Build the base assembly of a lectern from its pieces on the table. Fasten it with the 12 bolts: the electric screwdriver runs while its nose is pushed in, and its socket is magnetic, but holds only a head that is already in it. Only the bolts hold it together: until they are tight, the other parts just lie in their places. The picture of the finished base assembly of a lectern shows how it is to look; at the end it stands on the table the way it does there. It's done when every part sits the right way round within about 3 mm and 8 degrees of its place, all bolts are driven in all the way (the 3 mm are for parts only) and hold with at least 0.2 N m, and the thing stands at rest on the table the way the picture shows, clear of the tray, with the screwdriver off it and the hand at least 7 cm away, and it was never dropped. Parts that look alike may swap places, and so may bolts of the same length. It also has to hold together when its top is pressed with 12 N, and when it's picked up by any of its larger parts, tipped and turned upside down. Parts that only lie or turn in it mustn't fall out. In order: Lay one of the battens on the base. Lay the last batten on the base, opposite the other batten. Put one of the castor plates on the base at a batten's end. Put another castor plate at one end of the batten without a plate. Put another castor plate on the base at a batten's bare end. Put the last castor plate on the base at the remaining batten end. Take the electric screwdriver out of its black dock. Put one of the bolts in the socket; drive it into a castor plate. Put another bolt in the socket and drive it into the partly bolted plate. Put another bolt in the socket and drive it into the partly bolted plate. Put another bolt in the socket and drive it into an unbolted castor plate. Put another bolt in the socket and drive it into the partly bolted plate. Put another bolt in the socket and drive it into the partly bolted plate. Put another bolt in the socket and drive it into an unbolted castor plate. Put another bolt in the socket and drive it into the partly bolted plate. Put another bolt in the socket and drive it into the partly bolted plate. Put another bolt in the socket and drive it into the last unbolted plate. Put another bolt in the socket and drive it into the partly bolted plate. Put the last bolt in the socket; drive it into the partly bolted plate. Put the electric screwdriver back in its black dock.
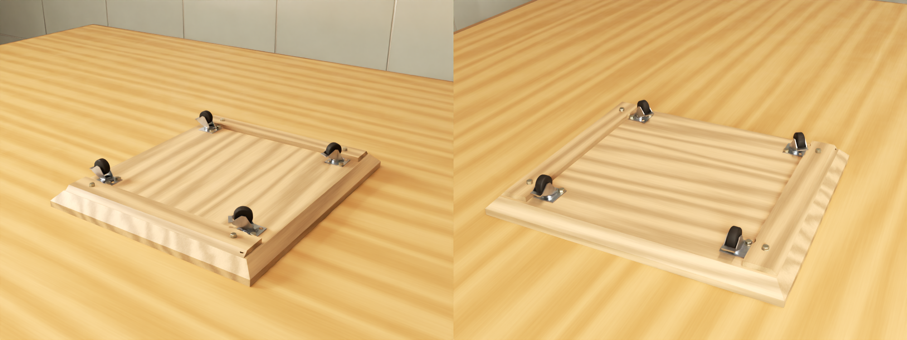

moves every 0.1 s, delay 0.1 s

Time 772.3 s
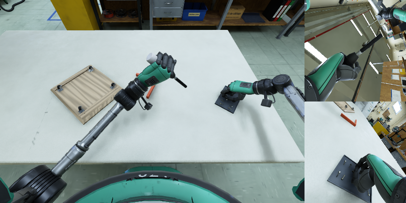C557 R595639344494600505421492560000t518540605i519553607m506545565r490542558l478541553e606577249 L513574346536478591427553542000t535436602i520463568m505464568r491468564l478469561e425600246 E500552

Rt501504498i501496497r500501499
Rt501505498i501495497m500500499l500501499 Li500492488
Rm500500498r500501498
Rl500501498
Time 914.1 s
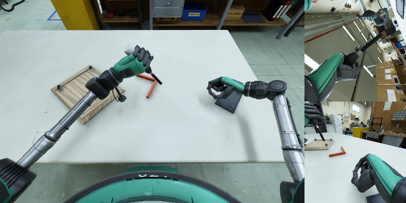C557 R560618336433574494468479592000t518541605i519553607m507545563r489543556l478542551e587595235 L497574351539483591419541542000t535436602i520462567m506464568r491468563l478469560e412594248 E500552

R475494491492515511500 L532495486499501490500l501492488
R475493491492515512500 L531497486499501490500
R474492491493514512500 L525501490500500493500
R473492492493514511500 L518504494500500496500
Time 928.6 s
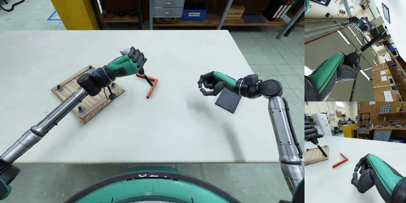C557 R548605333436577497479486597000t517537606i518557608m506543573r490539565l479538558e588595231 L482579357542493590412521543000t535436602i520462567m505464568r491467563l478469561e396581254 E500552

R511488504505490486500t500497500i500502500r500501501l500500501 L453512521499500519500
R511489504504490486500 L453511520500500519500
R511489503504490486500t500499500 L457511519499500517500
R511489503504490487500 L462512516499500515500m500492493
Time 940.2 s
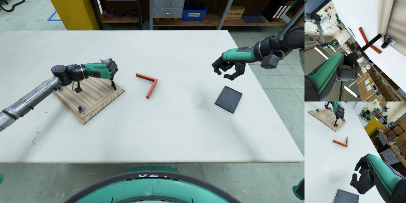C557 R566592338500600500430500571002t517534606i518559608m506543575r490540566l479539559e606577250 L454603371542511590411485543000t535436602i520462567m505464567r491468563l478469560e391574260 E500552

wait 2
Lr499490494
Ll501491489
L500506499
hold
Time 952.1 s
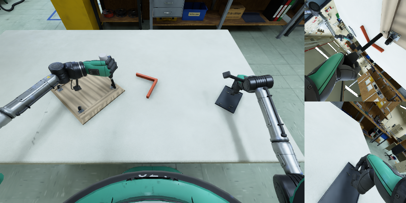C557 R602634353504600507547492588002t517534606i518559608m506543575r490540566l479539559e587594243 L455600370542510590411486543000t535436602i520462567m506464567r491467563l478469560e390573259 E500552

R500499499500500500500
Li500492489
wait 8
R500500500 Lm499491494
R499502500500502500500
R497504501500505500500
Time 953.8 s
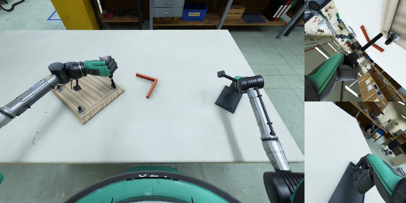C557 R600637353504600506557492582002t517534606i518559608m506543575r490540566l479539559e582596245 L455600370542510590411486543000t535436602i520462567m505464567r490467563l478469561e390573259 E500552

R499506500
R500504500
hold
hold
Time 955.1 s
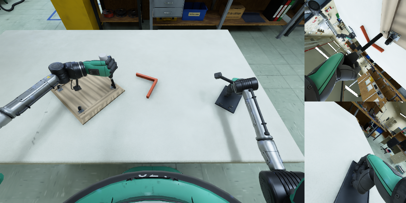C557 R599640354504600506558492581002t517534606i518559608m506543575r490540566l479539559e581596245 L455600370542510590411486543000t535436602i520462567m505464568r491467563l478469561e390573259 E500552

R500503499
R501504500
Rt500499501
R500503499t500500501i500499499 Lm500492493
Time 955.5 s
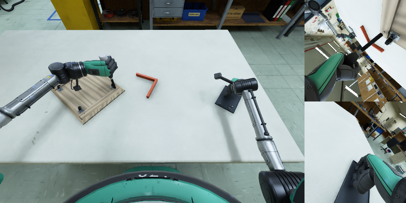C557 R599641354504600507558492581001t517535605i518559608m506543575r490540566l479539559e581596245 L455600370542509590411486543000t535436602i520462567m505464568r491467563l478469561e390573259 E500552

Rt500503499i500497498m500500498r500500499l500501499 Ll501492488
Rt501505498i501495497m500500497r500500497l501500497 L500499500
Rt501505498i501495498m500500497l501500497
Rt500502500i500498500m500500497r500500497l501501497 Li501492488
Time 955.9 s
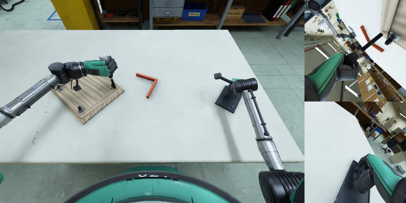C557 R599641354504600506558492581000t518538604i519555605m507543572r490540564l479539558e581596245 L454599370542510590411486543000t535436602i520462567m506464567r491467563l478469561e390573259 E500552

Rt500502500i500498500m500500497r500500497l501500497
Ri500498500m500500497l500500498
R501503499t500503499i500497499m500500497r500500497l500500498
Rm500500497l500500498
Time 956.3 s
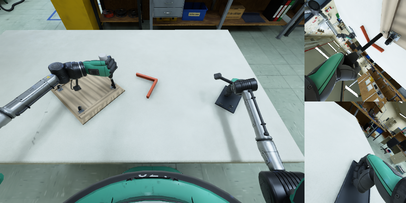C557 R599641354505600507558492581000t518540604i519554606m507543569r490540561l479539554e581596245 L454599370542510590411486543000t535436602i520462567m506464567r491467563l478469561e390573259 E500552

Rt500504499m500500497r500501497l500501498 Lm500491494
Ri500497499m500500497
R500504499m500500497r500501498l500501499
Ri501496499m500501498r500501498l500501499
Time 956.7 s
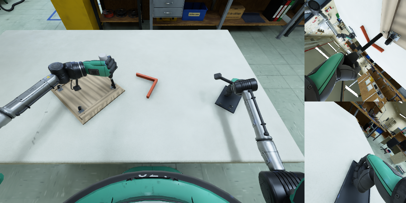C557 R599641354505600507558492581000t518541605i519554606m507544565r490541558l479540552e581596245 L454599370542510590411486543000t535436602i520462567m506464567r491467563l478469561e390573259 E500552

hold
Rm500501499r500501499l500501499
Ri501495498r500502499
hold
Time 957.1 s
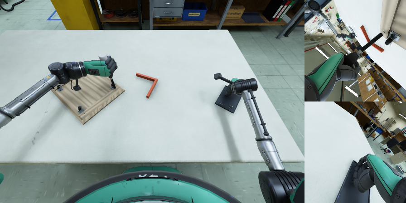C557 R599641354505600507558492581000t518541605i520554607m507545563r490542556l478541551e581596245 L454599370542510590411486543000t535436602i520462567m506464567r491467563l478469561e390573259 E500552

Lm499491494l500492488
Rt501504498
Re475508502 Li500492489
R500503499
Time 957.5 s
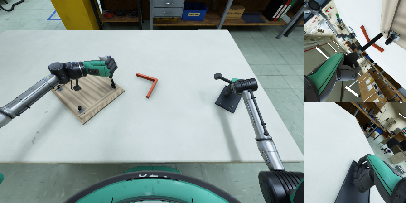C557 R599641354505600507558492581000t518540605i520553607m507545563r490543556l478542551e577598245 L454599370542510590411486543000t535436602i520462567m505464567r491467563l478469561e390573259 E500552

R499500499
R500497499
R500494499
R500492500
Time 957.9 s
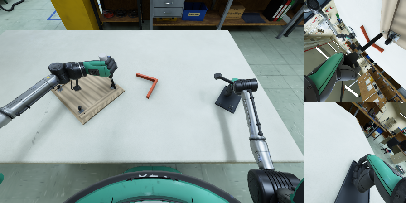C557 R599640354504600506558492581000t518540605i520553607m507545563r490543556l478542551e575598245 L454600370542510590411486543000t535436602i520462567m505464568r491467563l478469561e390573259 E500552

hold
hold
hold
hold
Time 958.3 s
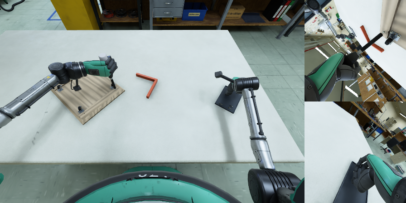C557 R599639354504600506558492581000t518540605i520553607m507545563r490543556l478542551e575598246 L454600370542510590411486543000t535436602i520462567m505464568r491467563l478469561e390573259 E500552

hold
Li500492488m500492493
hold
Ll501492488
R501499499500503500500
R502499498500508500500
R502498497500514500500
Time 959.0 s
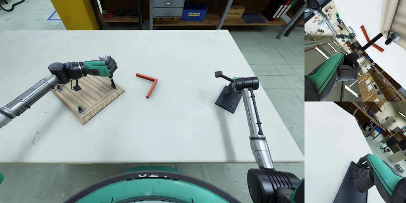C557 R599638353505600506562492578000t518540605i520553607m507545563r490543556l478542551e573599246 L454600370542510590411486543000t535436602i520462567m505464567r491467563l478469561e390573259 E500552

R502498497500520500500e487501509
R502498496500523500500e494498511
R503498496500524499500 Lm500491494
R503498496499524499500e495497515
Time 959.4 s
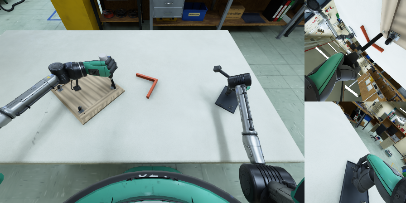C557 R601638352506600505584492554000t518540605i520553607m507545563r490543556l478542551e569599251 L454600370542510590411486543000t535436602i520462567m506464567r491467563l478469561e390573259 E500552

R502497496499524500500e500495516
R503497496500524500500e502493517
R503498496500523500500t501504498e501492518
R503498496499523500500
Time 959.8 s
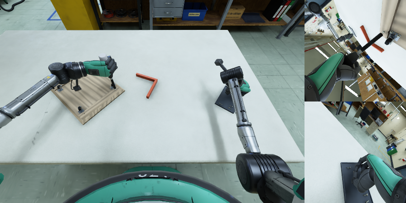C557 R602637350508600502597492521000t518540605i520553607m507545563r490543556l478542551e570596258 L454600370542510590411486543000t535436602i520462567m506464567r491467563l478469561e390573259 E500552

R503497496499524500500e499491521 Lr499491492
R503499496499523500500
R504501496499521500500 Ll500492488
R501504499500515500500
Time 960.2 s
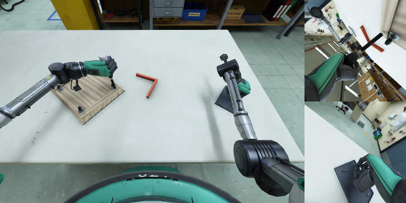C557 R603636348508600499599492487000t518540605i520553607m507545563r490543556l478542551e568592266 L454600370542510590411486543000t535436602i520462567m506464567r491468563l478469560e390573259 E500552

R501506501500507500500
R501506502
R501505503 Lr499491493
R501503503
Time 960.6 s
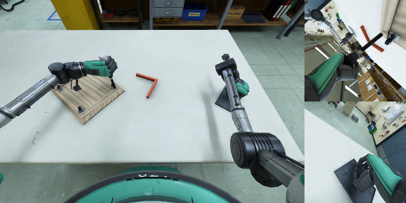C557 R604639349508600498598492481000t518540605i520553607m507545563r490543556l478542551e567591269 L454600370542510590411486543000t535436602i520462567m506464567r491468563l478469560e390573259 E500552

R501502503 Lm499491494
hold
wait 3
R500500500 Li501492488
hold
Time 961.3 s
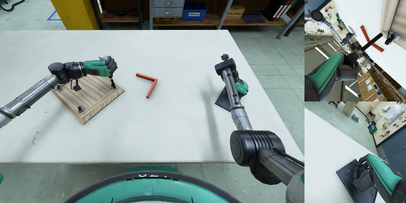C557 R604640350508600498598492481000t518540605i520553607m507545563r490543556l478542551e567590270 L454600370542510590411486543000t535436602i520462567m505464567r491467563l478469560e390573259 E500552

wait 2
Rt501503499i500497498
Rt500501500i500499500
Rt500499500i500501500
Rt500498500i500502500
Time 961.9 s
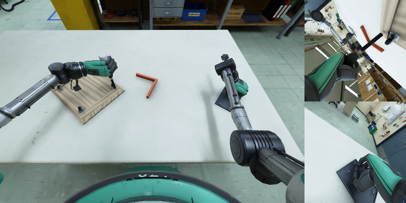C557 R604640350508600498598492481000t518540606i520553607m507545563r490543556l478542551e566590270 L454600370542510590411486543000t535436602i520462567m505464567r491467563l478469560e390573259 E500552

Rt500497500i500503500
Ri500503500m500499503r500498502l500499502
Ri499503501m500499506r500499504l500499503 Lm500492493l501492488
Rt500499501m500500507r500498507l501498506
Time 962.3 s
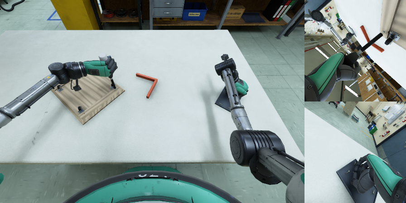C557 R604640350508600498598492481000t518537606i520556607m507544564r490542557l478541552e566590270 L454600370542510590411486543000t535436602i520462567m505464567r491467563l478469560e390573259 E500552

Rt500498501m500500506l500500504
R500498499i499501500m500500505r500500504l500500502 Li500492489
R500496499t499498500i499502500m500500504r500500502l500500502 Lr499490494
R500493500r500500502 Lm500491494
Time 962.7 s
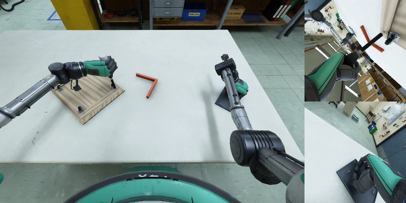C557 R604639350508600498598492481000t518536606i518558608m507544572r490541563l478540556e567590270 L454600370542510590411486543000t535436602i520462567m505464567r491467563l478469560e390573259 E500552

R500491500i500501500e505499500
R501488500t500499500r500499502l501499502
R501489499
R501493499
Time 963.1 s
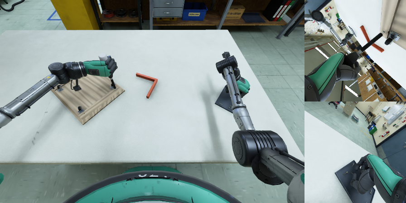C557 R604635350508600499598492481002t517534606i518560608m507544574r490540565l479539559e568590270 L454600370542510590411486543000t535436602i520462567m506464567r491467563l478469560e390573259 E500552

hold
R500499500 Lr499491493
hold
hold
hold
Lr498491493l500492488
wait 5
Lr499491493
Li500492488
R501499500500496500500 Lm499491494
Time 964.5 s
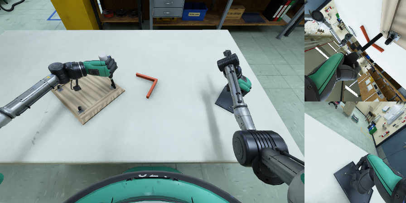C557 R604634350508600498598492481002t517534606i518560608m507544574r490540566l479539559e568590270 L454600370542510590411486543000t535436602i520462567m506464567r491467563l478469560e390573259 E500552

R501499500500491500500
R500500500500485500500
R499500500500479500500
R500500500501475500500
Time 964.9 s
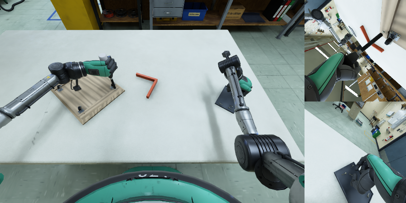C557 R604634350508600499600492498002t517534606i518560608m507544574r490540566l479539559e571593264 L454600370542510590411486543000t535436602i520462567m505464567r491467563l478469560e390573259 E500552

R501499500501475500500
R501499500500475500500
R500499500500475500500
R500499500501475500500
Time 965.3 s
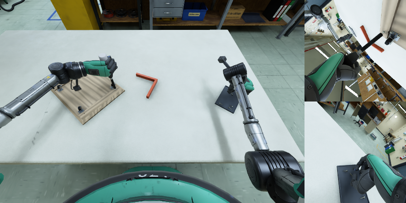C557 R604634351508600502593492535002t517534606i518560608m507544574r490540566l479539559e578595253 L454600370542510590411486543000t535436602i520462567m505464567r491467563l478469560e390573259 E500552

R501499500501475501500
R501500500500475501500 Ll501492488
R501500500500475500500e523493483
R501499500501476500500
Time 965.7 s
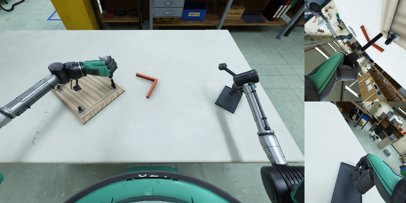C557 R604634351506600505574492567002t517534606i518560608m507544574r490540566l479539559e586594245 L454600370542510590411486543000t535436602i520462567m505464567r491467563l478469560e390573259 E500552

R501499500501476501500
R501499500500475501500
R502498501500475501500 Lm500492493
R502499501501475501500
